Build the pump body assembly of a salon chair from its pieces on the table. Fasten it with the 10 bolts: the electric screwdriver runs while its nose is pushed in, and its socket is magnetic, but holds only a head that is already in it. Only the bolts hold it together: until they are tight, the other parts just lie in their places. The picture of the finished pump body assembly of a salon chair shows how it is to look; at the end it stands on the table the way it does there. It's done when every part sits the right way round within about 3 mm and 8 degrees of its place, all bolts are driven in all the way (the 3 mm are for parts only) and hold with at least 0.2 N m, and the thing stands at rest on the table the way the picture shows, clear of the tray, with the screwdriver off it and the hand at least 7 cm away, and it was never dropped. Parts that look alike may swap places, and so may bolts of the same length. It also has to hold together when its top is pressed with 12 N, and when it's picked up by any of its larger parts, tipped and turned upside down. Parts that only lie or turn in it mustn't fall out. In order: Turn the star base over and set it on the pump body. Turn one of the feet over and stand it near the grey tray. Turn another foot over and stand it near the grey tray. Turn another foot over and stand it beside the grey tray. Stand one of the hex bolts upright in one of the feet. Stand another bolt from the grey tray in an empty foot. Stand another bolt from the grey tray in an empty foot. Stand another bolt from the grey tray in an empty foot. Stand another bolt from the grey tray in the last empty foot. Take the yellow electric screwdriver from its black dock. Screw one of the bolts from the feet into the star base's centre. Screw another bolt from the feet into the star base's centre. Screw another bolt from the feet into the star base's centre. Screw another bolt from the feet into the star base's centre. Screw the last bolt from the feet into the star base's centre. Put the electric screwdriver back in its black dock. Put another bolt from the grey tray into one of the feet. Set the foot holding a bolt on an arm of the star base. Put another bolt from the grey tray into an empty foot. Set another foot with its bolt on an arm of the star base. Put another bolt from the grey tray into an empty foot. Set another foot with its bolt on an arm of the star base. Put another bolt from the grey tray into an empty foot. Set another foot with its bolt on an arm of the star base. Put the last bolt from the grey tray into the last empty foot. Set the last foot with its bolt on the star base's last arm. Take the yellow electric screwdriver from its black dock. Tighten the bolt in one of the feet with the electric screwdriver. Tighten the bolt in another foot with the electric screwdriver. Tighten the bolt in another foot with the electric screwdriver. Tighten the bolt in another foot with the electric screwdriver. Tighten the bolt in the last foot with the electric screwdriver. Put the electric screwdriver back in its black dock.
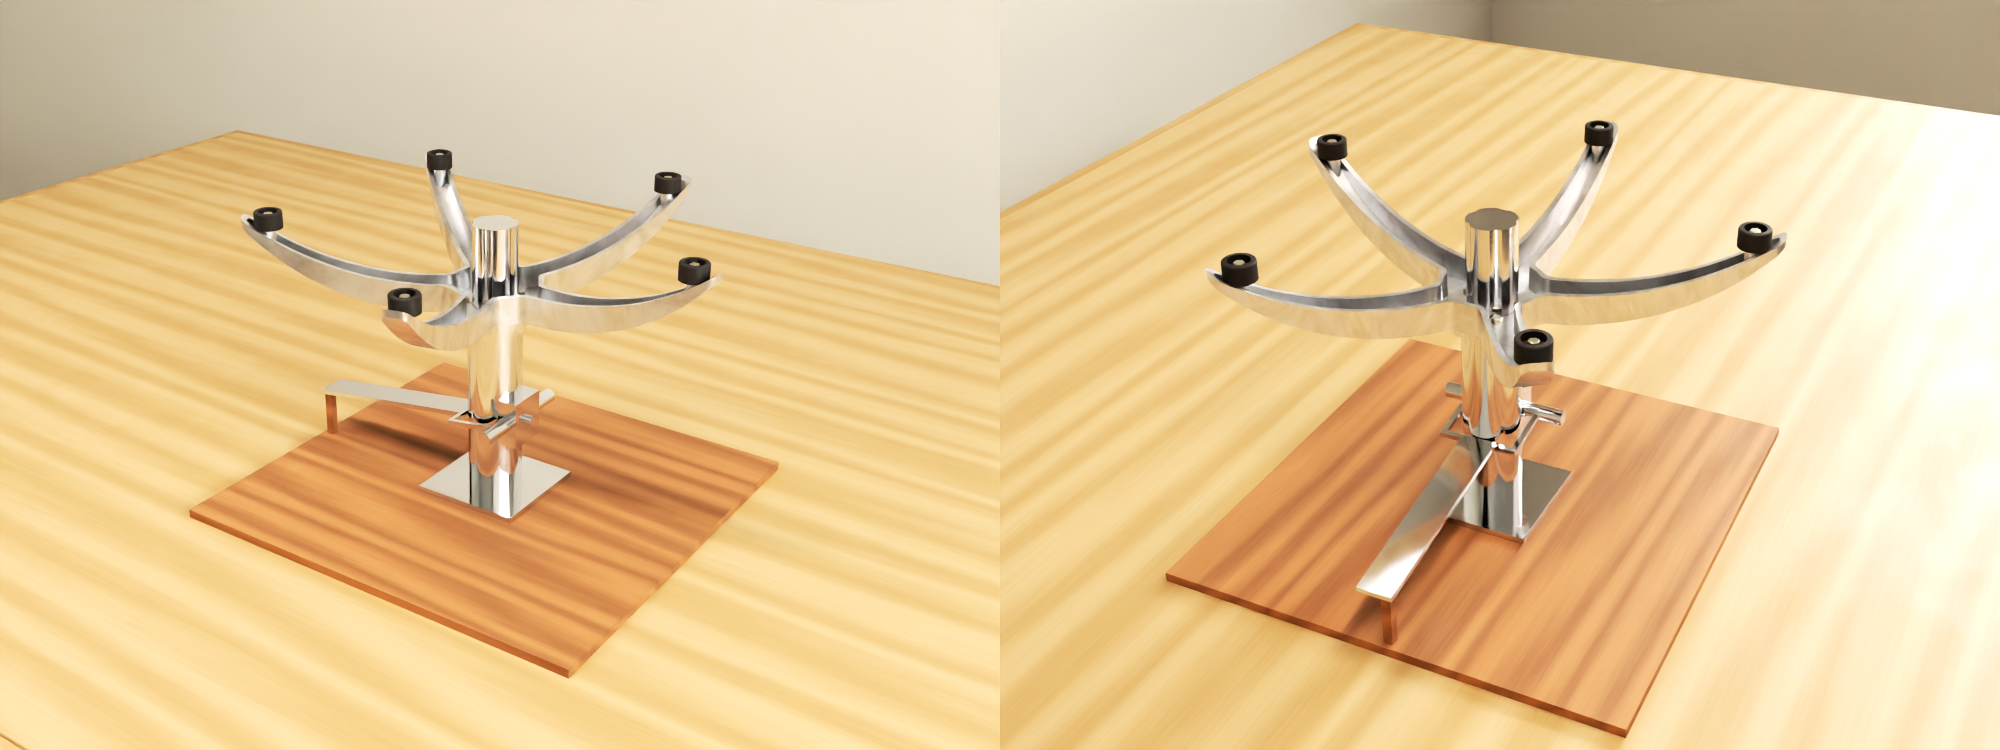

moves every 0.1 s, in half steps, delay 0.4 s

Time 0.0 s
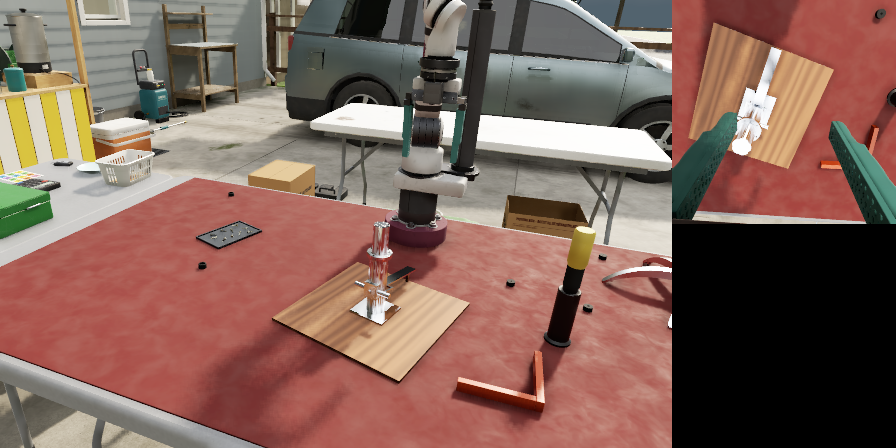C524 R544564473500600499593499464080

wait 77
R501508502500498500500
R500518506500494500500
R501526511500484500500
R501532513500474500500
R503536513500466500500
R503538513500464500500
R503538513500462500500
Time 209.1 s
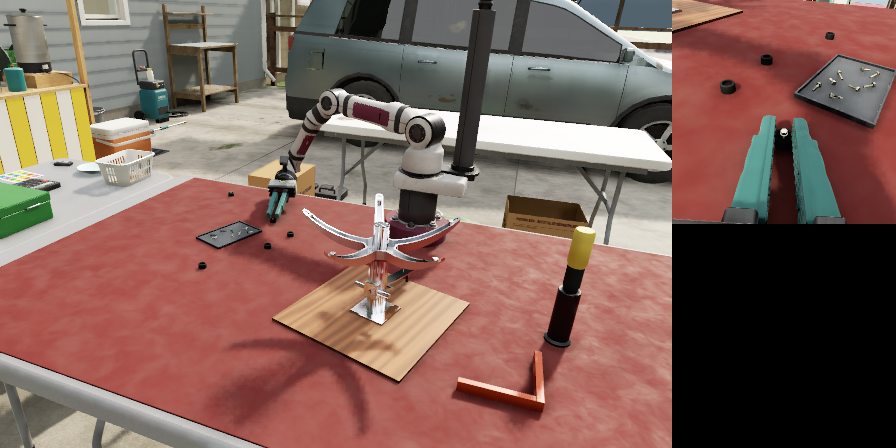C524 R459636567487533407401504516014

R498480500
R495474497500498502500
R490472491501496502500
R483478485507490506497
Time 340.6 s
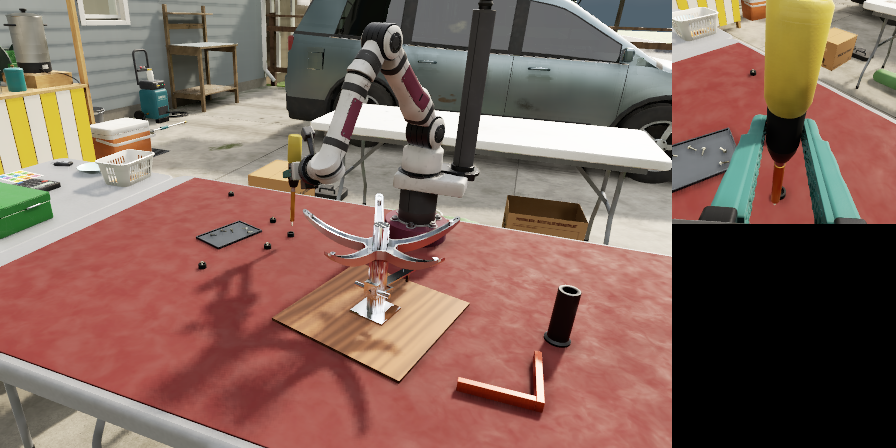C524 R474595539465537586593504536029

R547486477488538514500
R546488472489538512500
R547488471489538512500
R545486468491540510500
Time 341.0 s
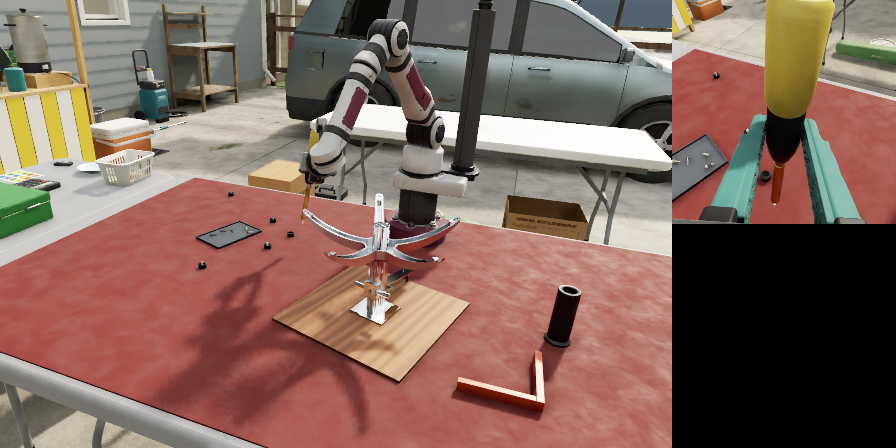C524 R487591534486543589598517507029

R544486466492540508500
R540486463490540508500
R539486460490540508500
R539484458490540506500
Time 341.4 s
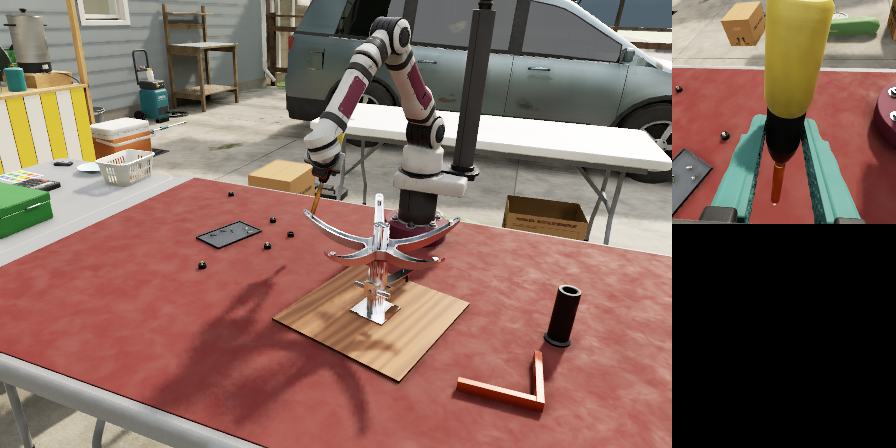C524 R496588529505550586595526480029

R538482456490540506500
R534482455491540504500
R531482452491542504500
R529480452491542502500
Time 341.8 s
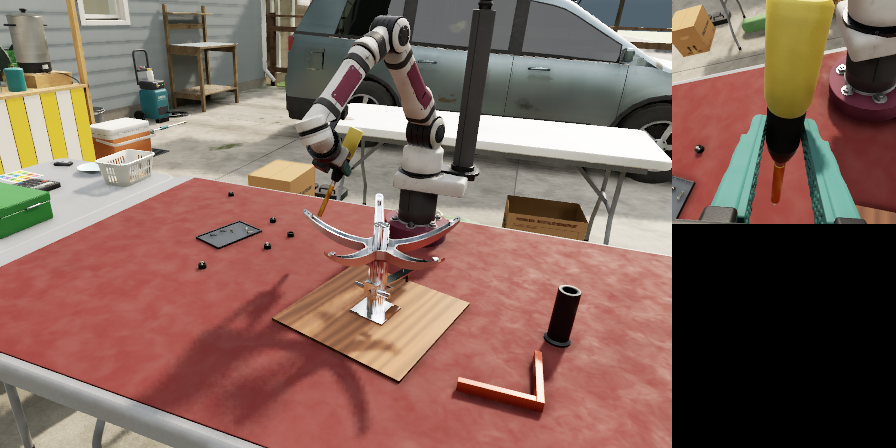C524 R505585521525557578583529453029

R525478449492540500500
R523476448492540498500
R521476448491542496500
R518474447491542496500
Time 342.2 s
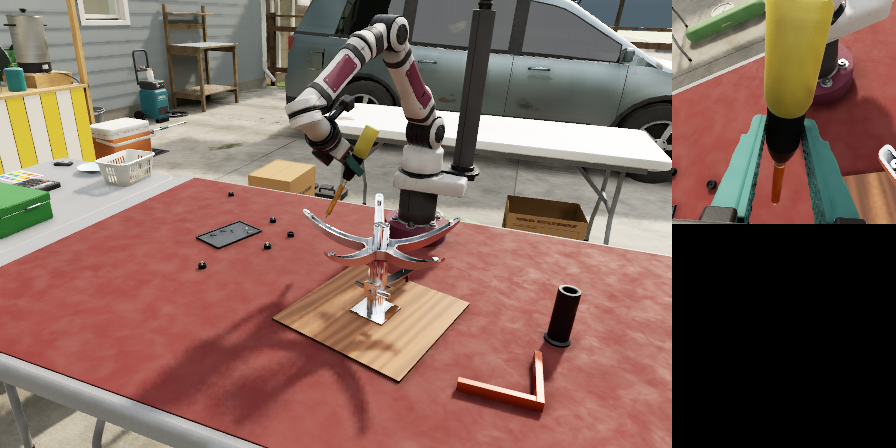C524 R512582512543563565566528430029

R516472446491540494500
R511472447489540493500
R509472447490540491500
R505470448490540489500
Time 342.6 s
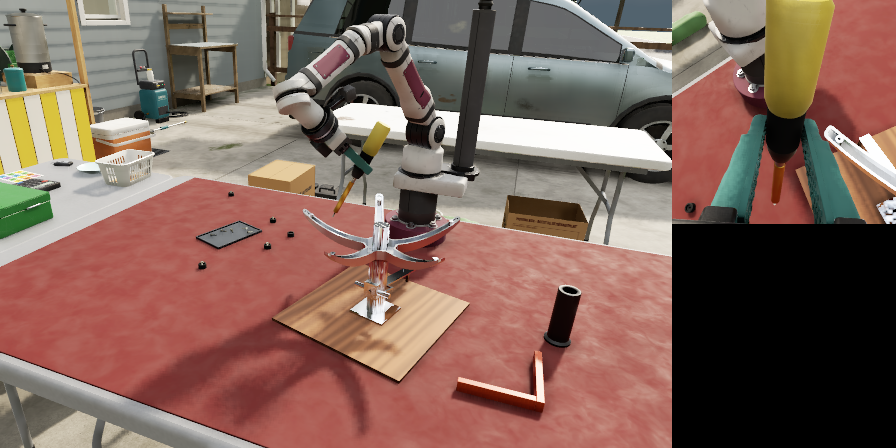C524 R517577502559566547543523413029

R503468447489538487500
R501468449489538485500
R498466450488536483500
R494466451488536481500
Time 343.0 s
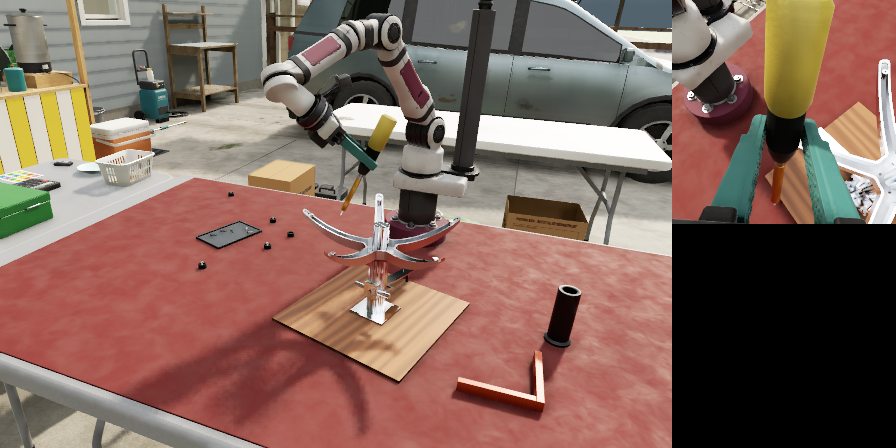C524 R520571491572565523518515403029

R492466451487536478500
R492466449487534476500
R493464445487530476500
R494468441488524481500
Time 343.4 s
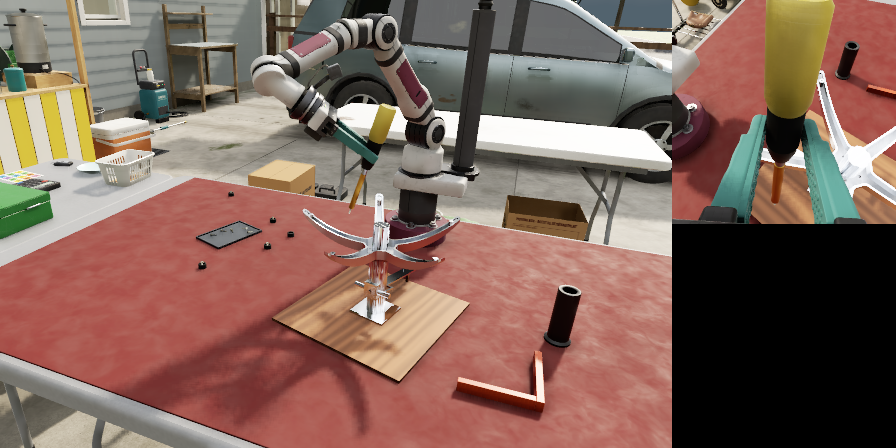C524 R521565481581558499493508401029

R499474440489518485500
R504486450492512490500
R505502462
R504524476499504498500
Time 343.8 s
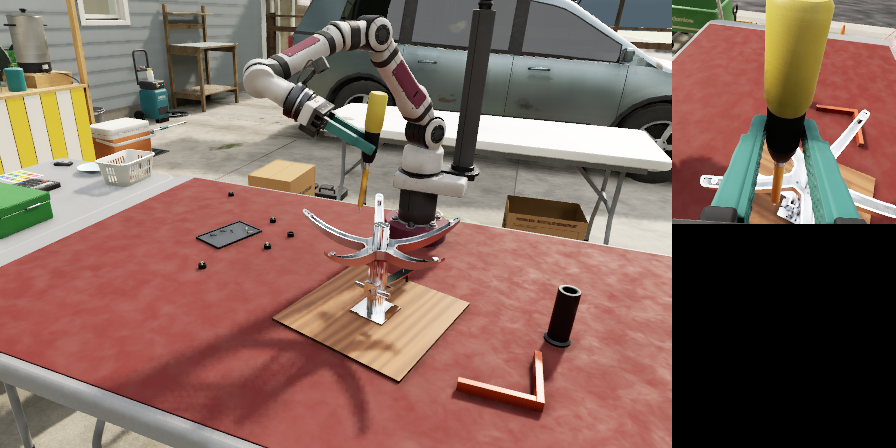C524 R519558470586544475472502404029

R501544488500502498500
R501552496
R500552500
R500540500
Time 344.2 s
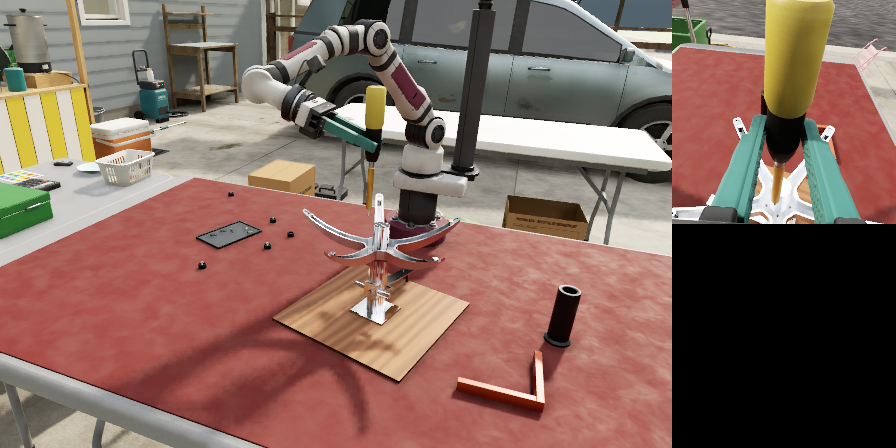C524 R520555461587536466464500407029

R498530500
R498516500
hold
hold
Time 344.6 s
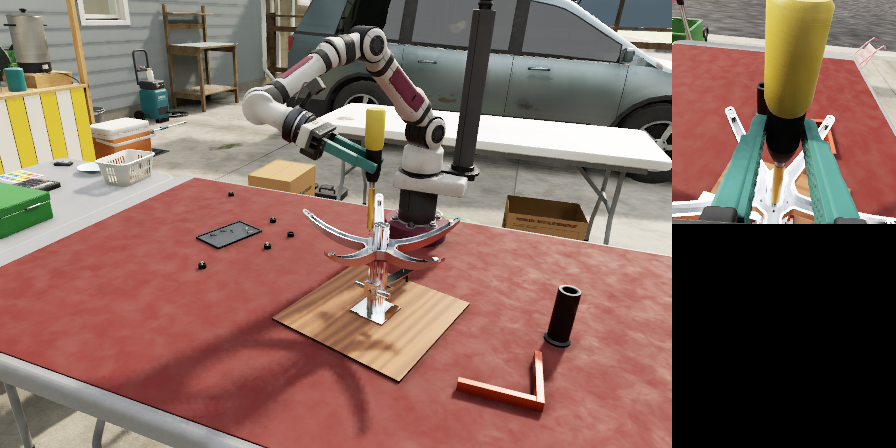C524 R521564458587535465463500407029

hold
hold
hold
hold
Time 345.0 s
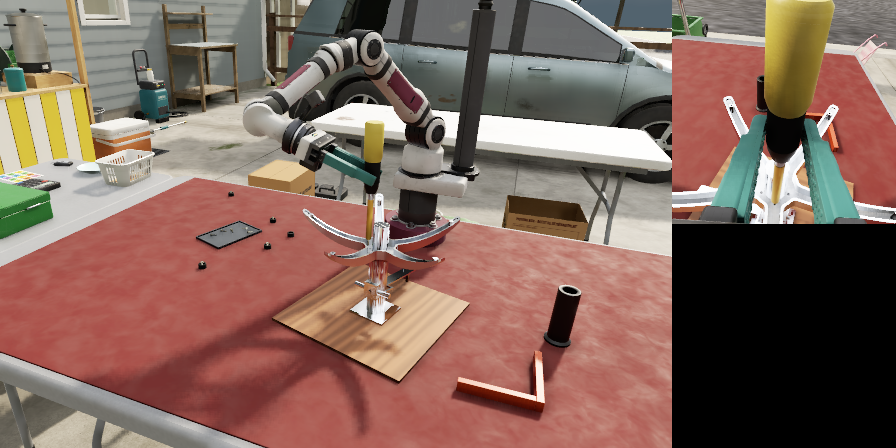C524 R520570458587535465463500407029

hold
hold
hold
hold
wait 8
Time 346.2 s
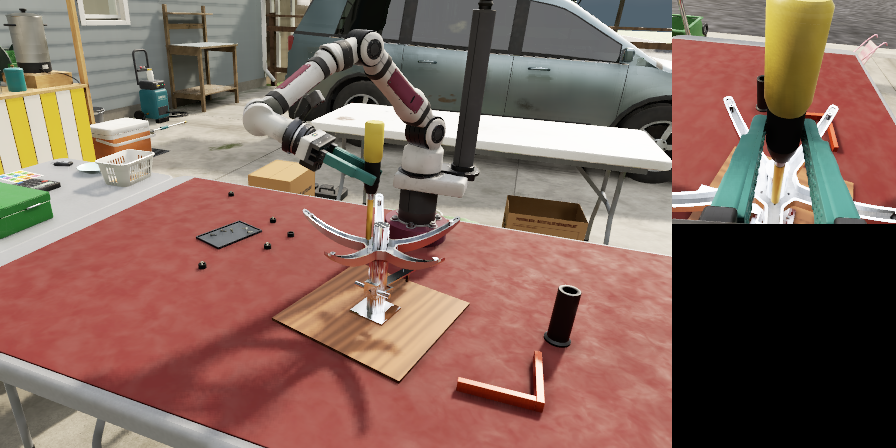C524 R520569458587535465463500407029

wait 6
R502500499
R505504497
R507506498
R504508499
R502506500
R500504500
R500502500
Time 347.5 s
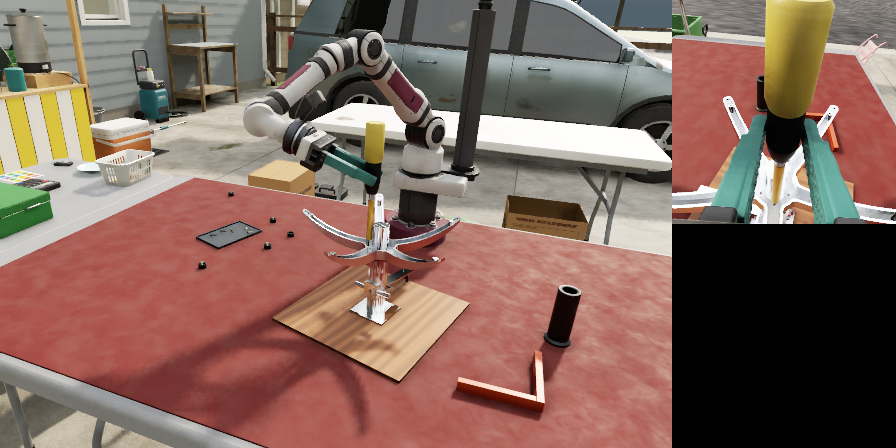C524 R521570458587535466463500407029

R500504500
R500504500
hold
R500502500
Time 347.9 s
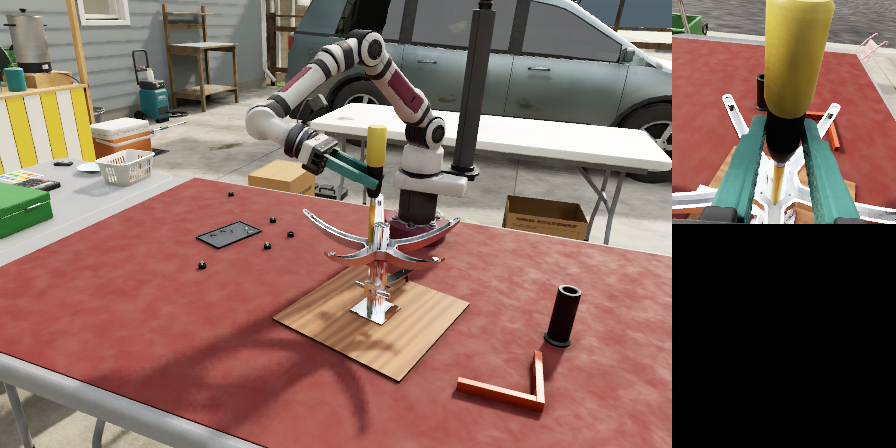C524 R521571458587535466463500407029

hold
hold
hold
hold
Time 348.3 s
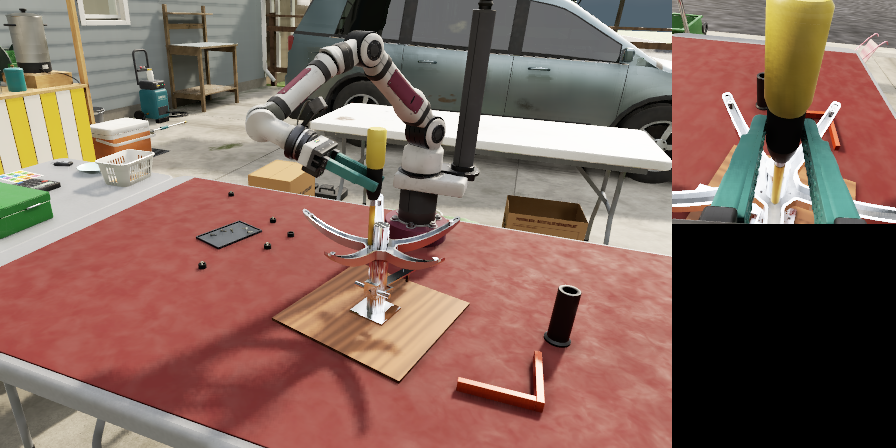C524 R521572458587535466463500407029

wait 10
R500502500
R500508500
R500512500
R500512500
R500512500
hold
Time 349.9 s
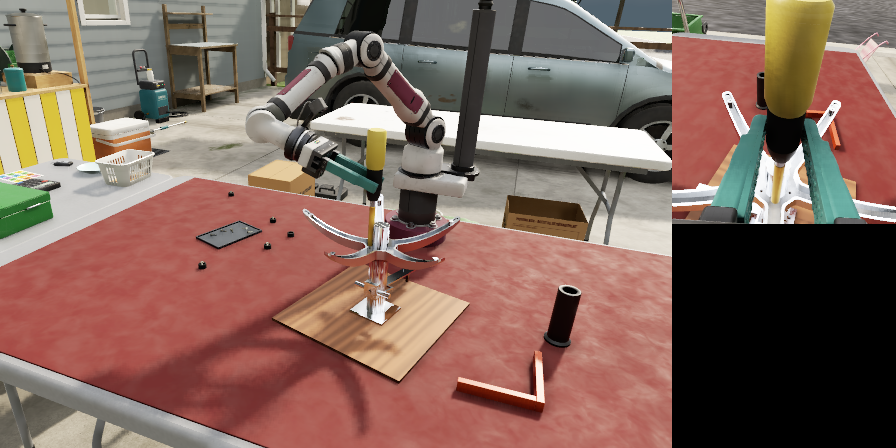C524 R521573458587535466463500407029

R502508500498500500500
hold
hold
hold
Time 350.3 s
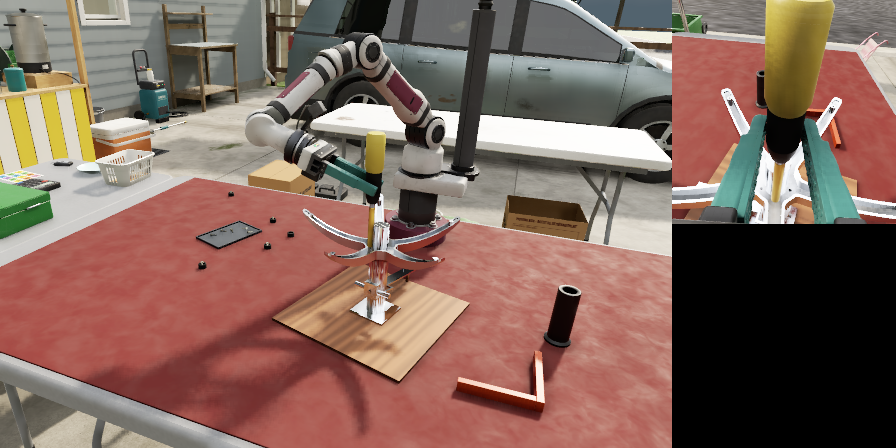C524 R521574458587535465463501407029

hold
hold
hold
hold
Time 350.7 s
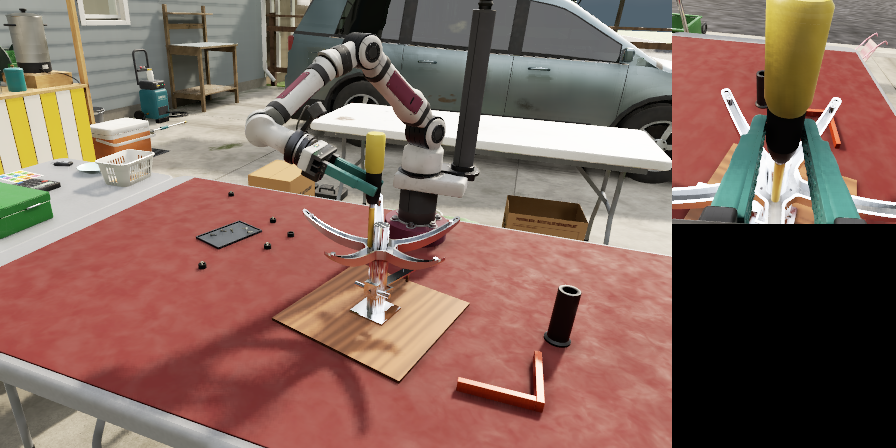C524 R521574458587535465463500407029

hold
hold
hold
hold
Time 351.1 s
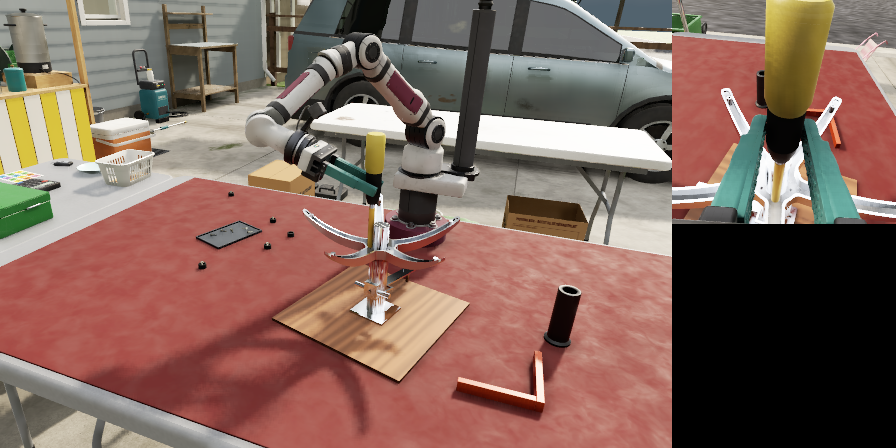C524 R521575458587535465463500407029

hold
R500506498
hold
hold
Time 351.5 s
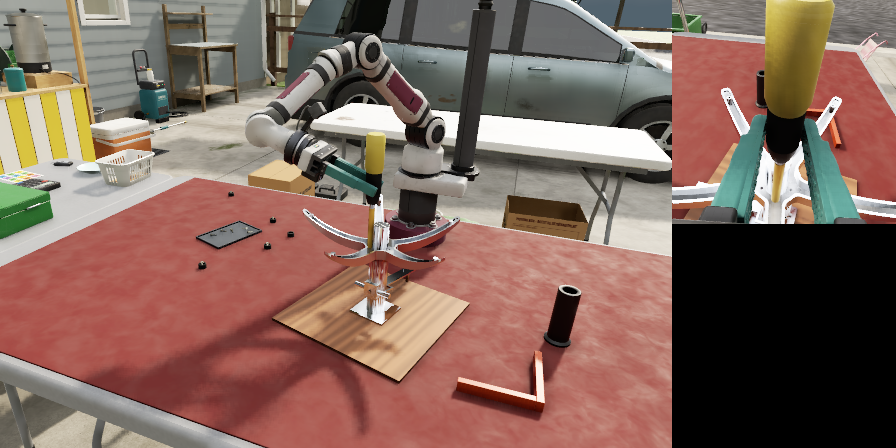C524 R521575458587535465463500407029

hold
R502506500
hold
hold
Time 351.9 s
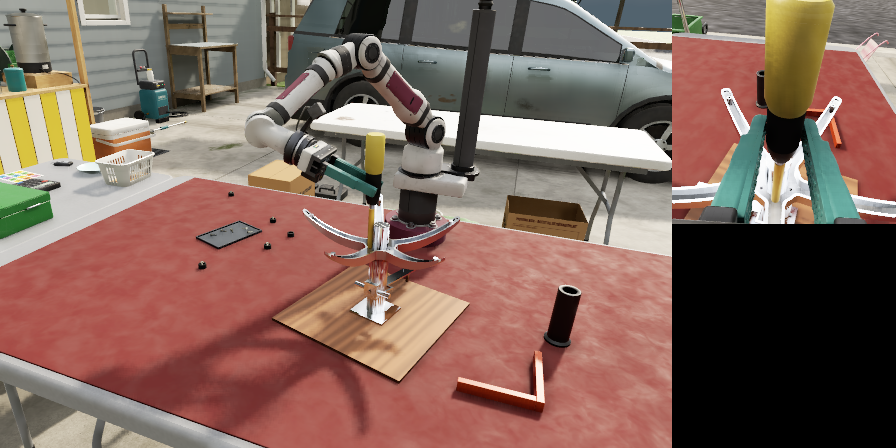C524 R521575458587535466463501407029

hold
hold
R502506499
hold
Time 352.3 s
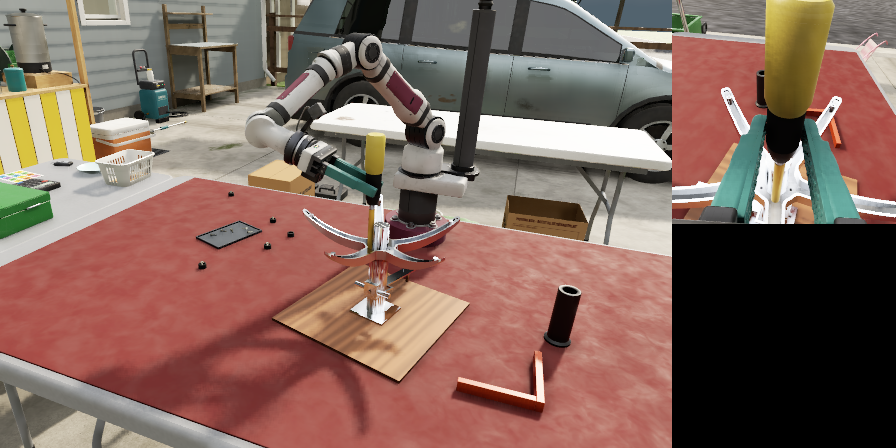C524 R521575458587535465463500407029

hold
hold
R500506500
hold
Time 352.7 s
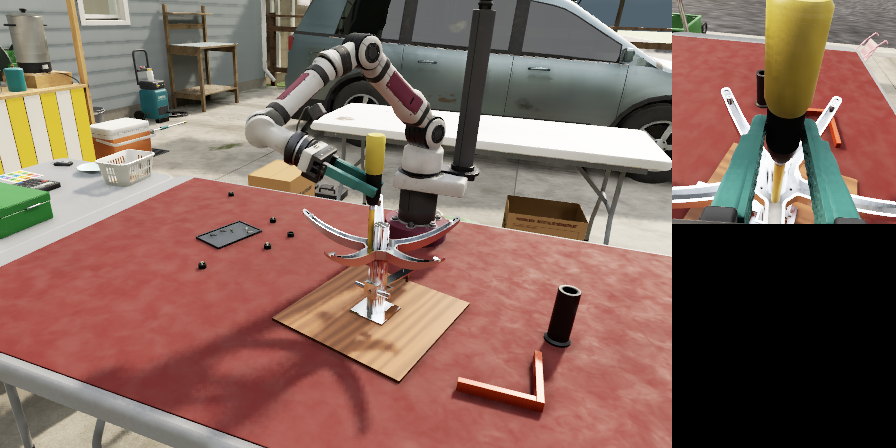C524 R521575458587535465463500407029

hold
R502506499
hold
hold
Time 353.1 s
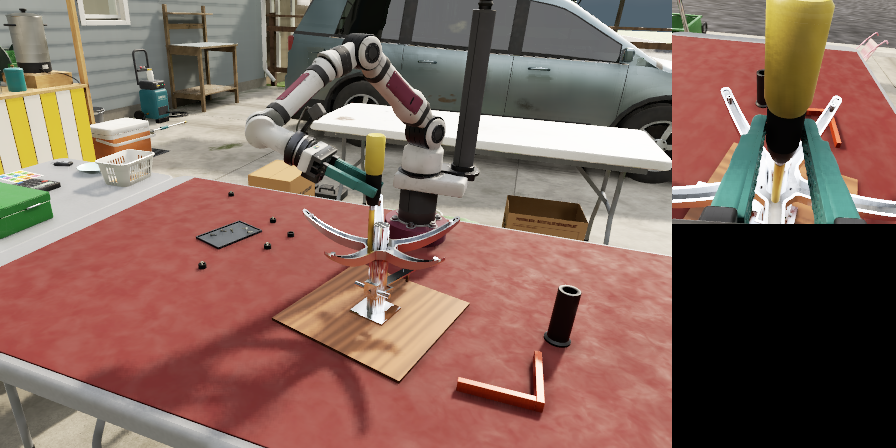C524 R521575458587535465463501407029

hold
R500506500
hold
hold
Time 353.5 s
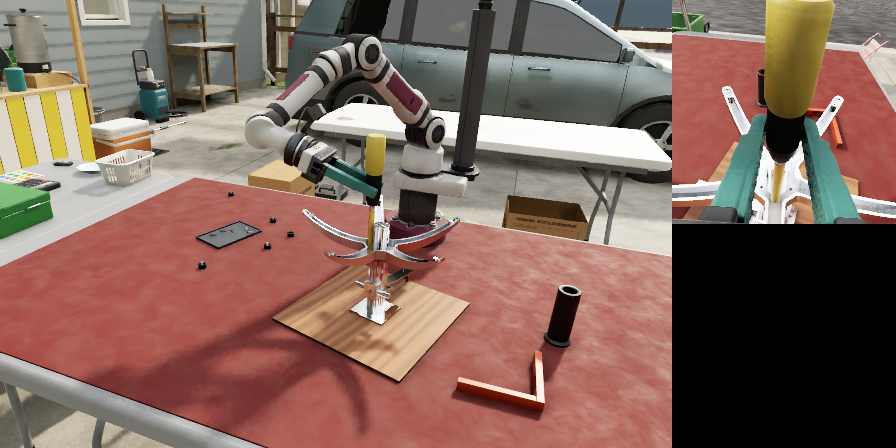C524 R521575458587535466464500407029

R502506499
hold
hold
hold
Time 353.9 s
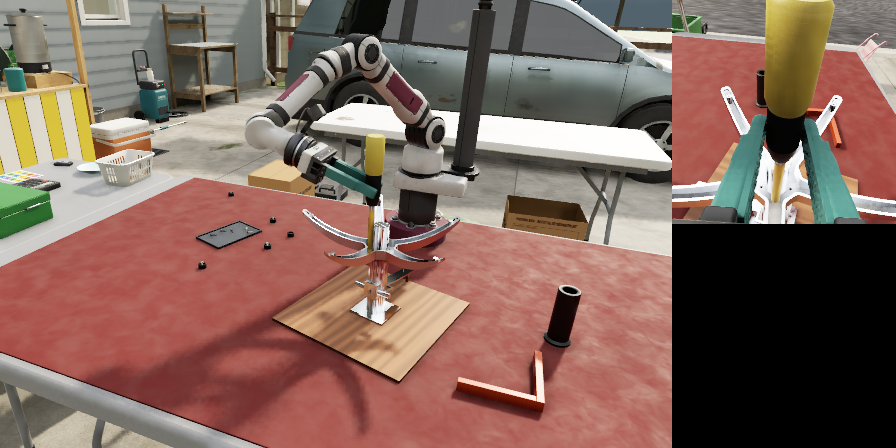C524 R521575458587535465463500407029

hold
hold
hold
hold
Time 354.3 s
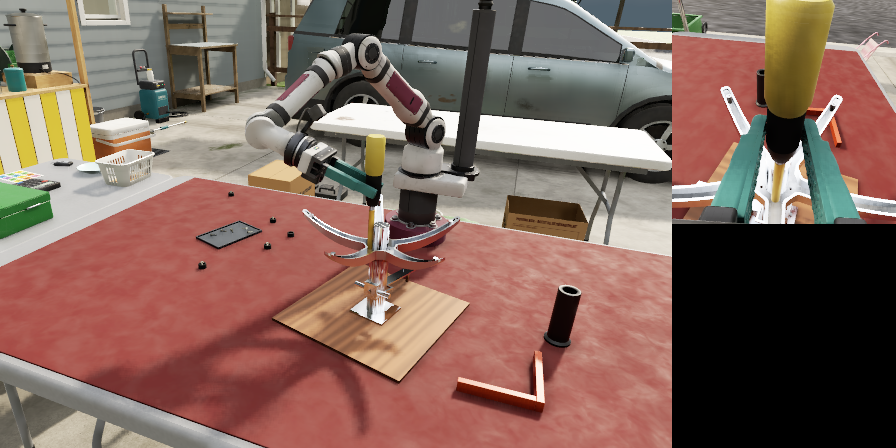C524 R521575458587535465463501407029

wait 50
R500502500
R500498500
R502496500
R500494498
R500490500
R498482500
R498476500
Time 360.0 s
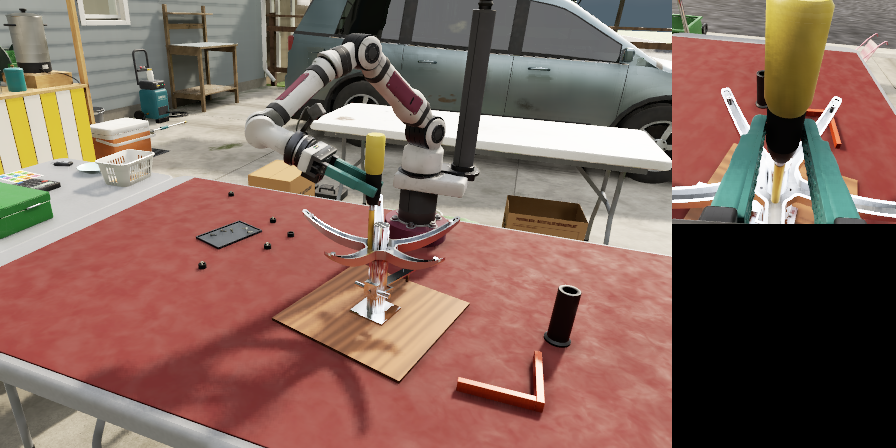C524 R521575458587535465463500407029

R500466500
R500448500
R500440502
R499444506
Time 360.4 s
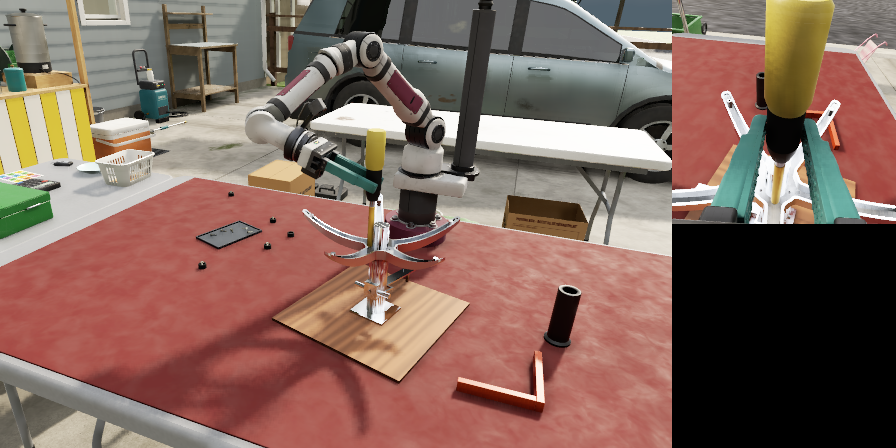C524 R521572458587535465463500407029

R495460511
R490476522500498502500
R489494536499492504500
R488510555499486510500
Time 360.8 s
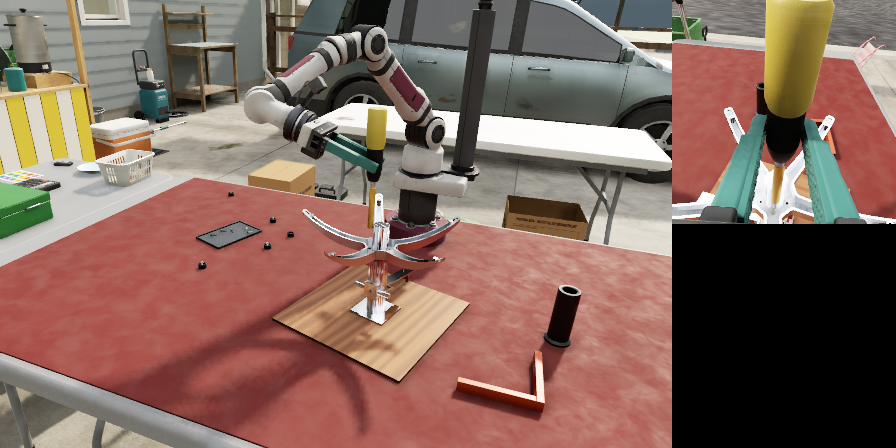C524 R521564458587535465463500407029

R488524563498480516500
R492530564499472520500
R495530561499468520500
R495530559499466520500
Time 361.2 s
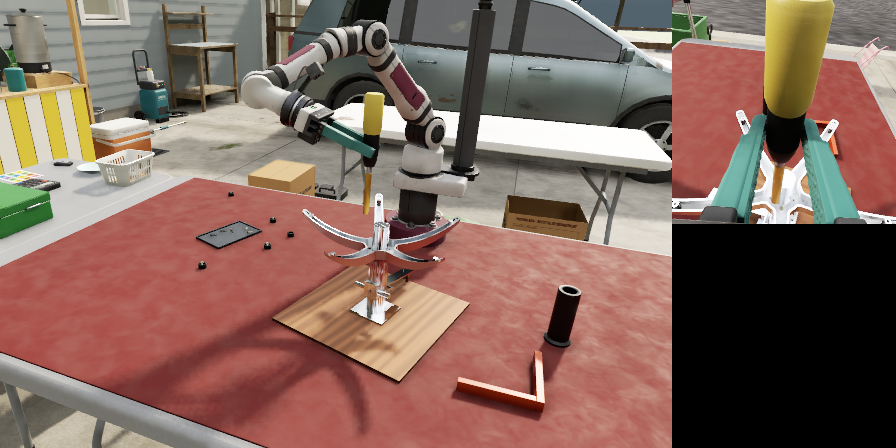C524 R519558463587537467465499407029

R492530556499464520500
R490532555499462518500
R486532556500462516500
R481532557500462515500
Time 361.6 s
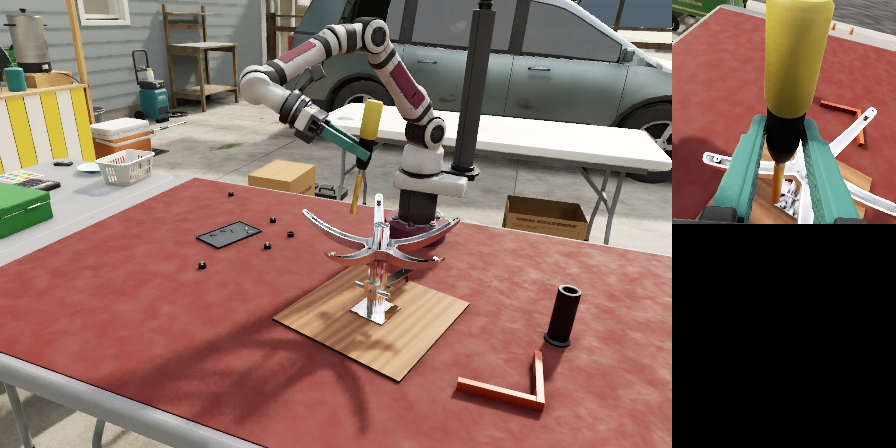C524 R517564477586549482484493402029

R478530556502462515500
R476530556503462513500
R472530555503460511500
R468530554504460507500
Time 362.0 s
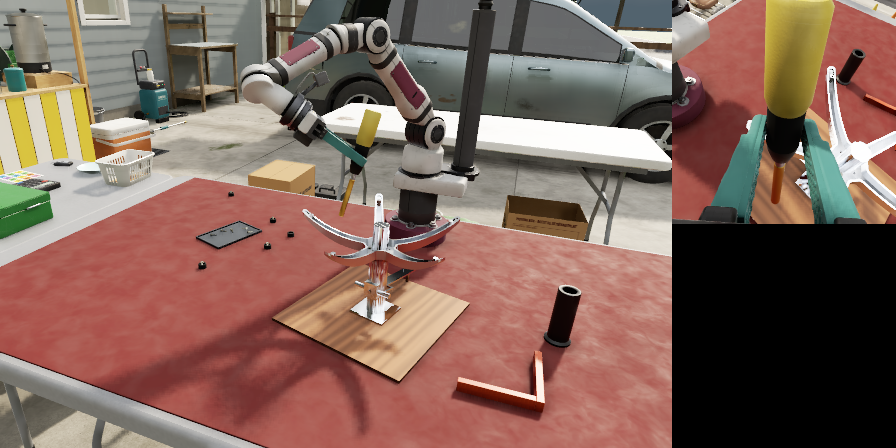C524 R514571488580560503510492401029

R464528551505460505500
R461526550505460505500
R455526548507460506500
R453524546508460502500
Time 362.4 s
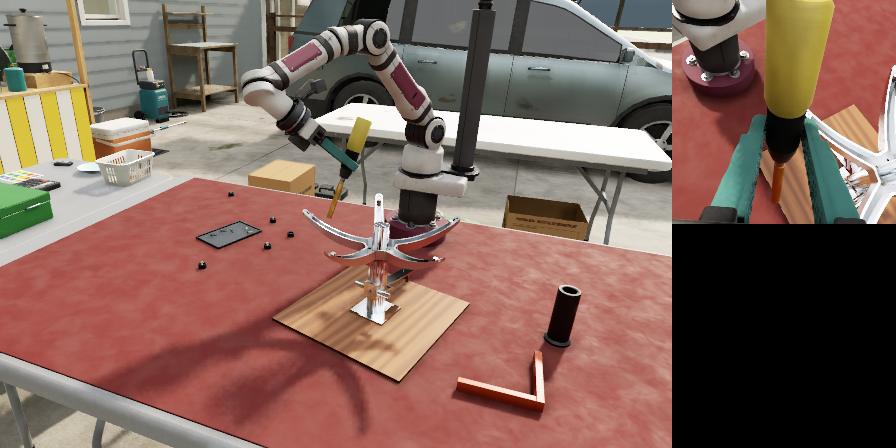C524 R509577499571566524536495407029

R450522543510460501500
R448522541510460501500
R445522538511460499500
R444520533511460497500
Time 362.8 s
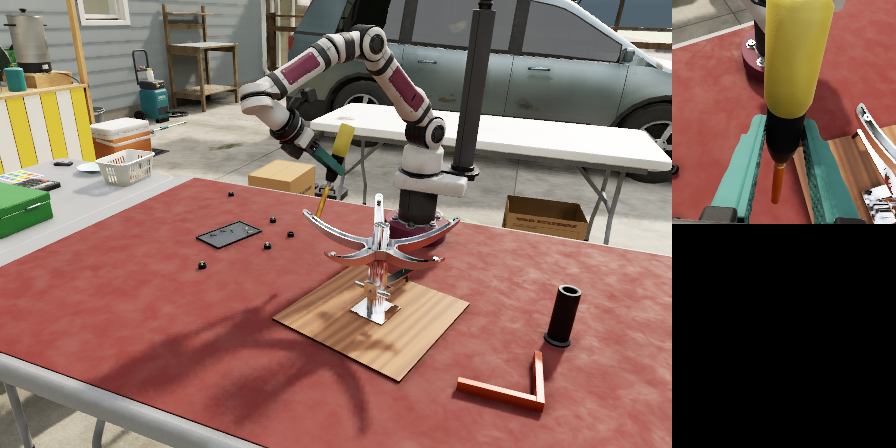C524 R501582508561567542557499418029

R441518530514460495500
R437516527516462494500
R436516523516464494500
R437516519517464492500
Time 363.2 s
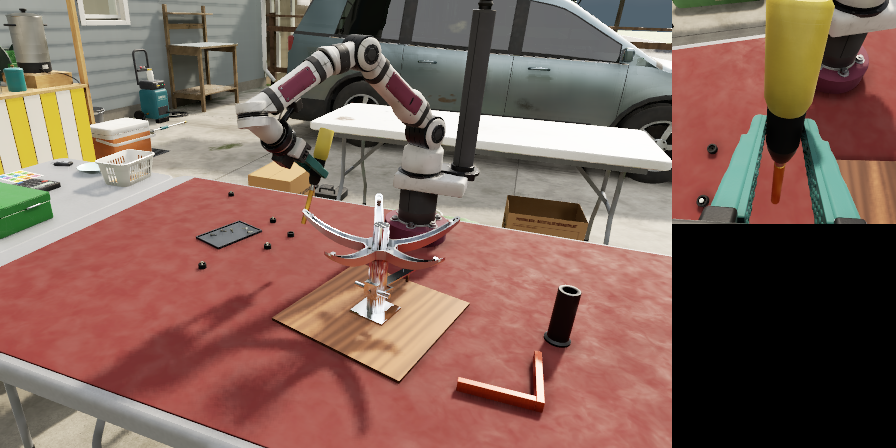C524 R490587517546563563579503439029

R433518518518464492500
R430520515521464491500
R428524517521468491500
R427528519517474492500
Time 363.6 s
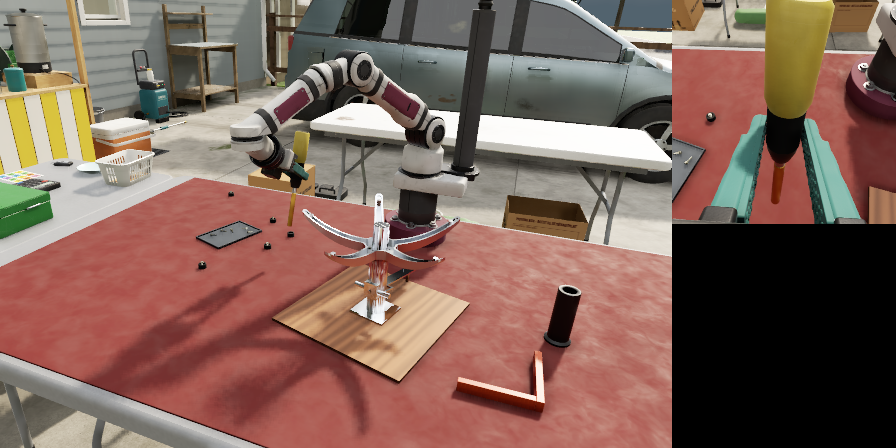C524 R477590522530554579592504462029

R435532519512480493500
R450536516507486496500
R468536513504492499500
R484532506
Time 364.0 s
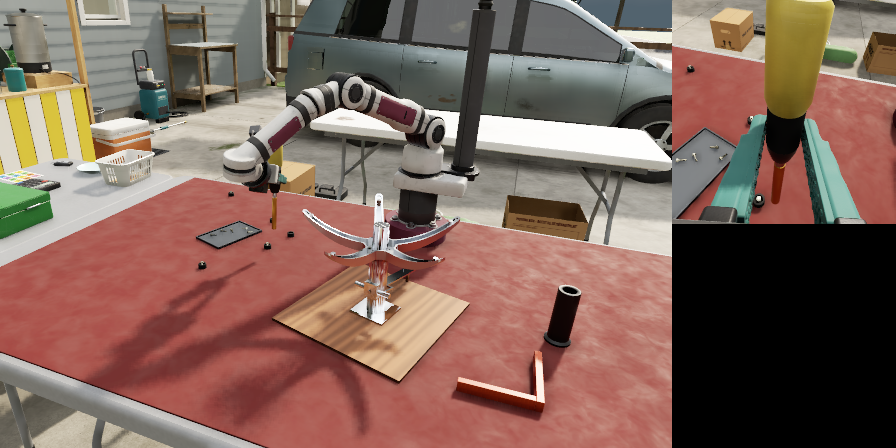C524 R465594525516542589598502481029

R494522500
R498510500
hold
hold
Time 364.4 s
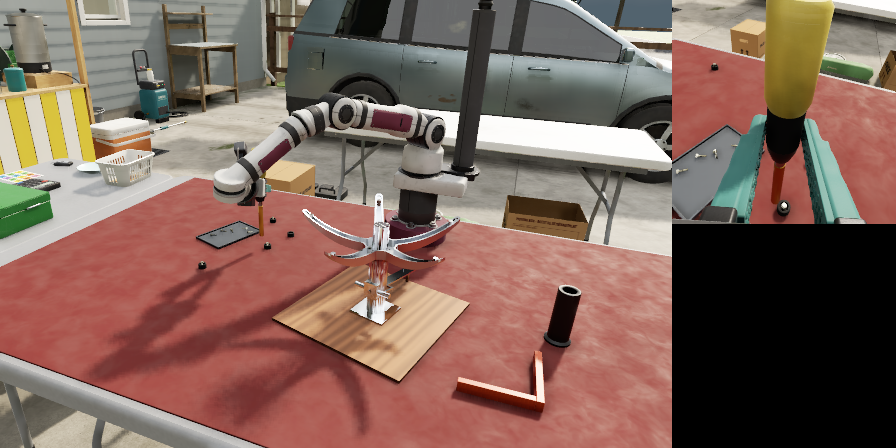C524 R455601529509536593600499490029

hold
hold
hold
hold
hold
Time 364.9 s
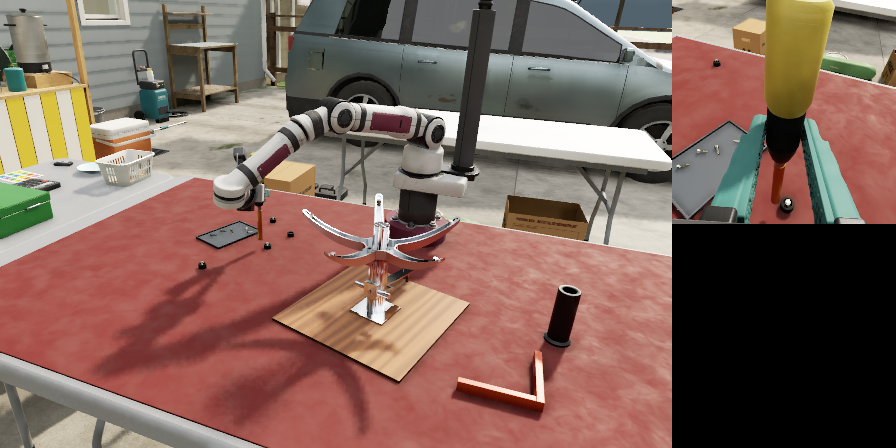C524 R454604529509536593600499491029

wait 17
R506498500
R513498499
R519498499
R521498499
R516502500
R508508502
R501510502
R501508502
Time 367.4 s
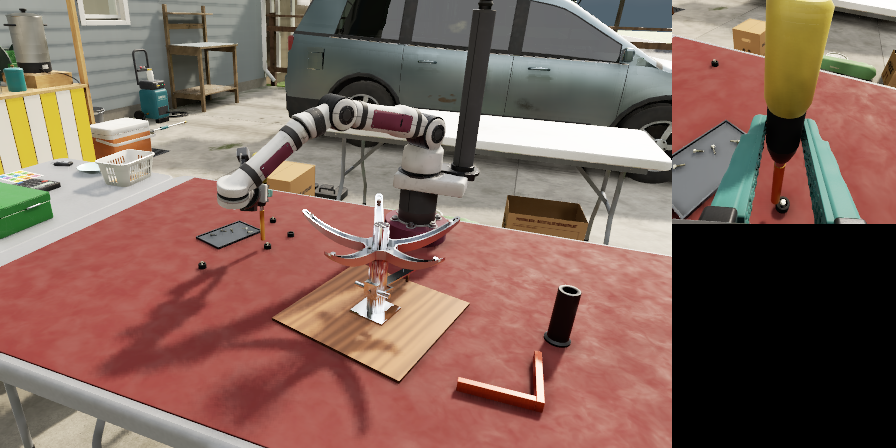C524 R456604529508536593600499492029

R501506502
R501506502
hold
R500504500
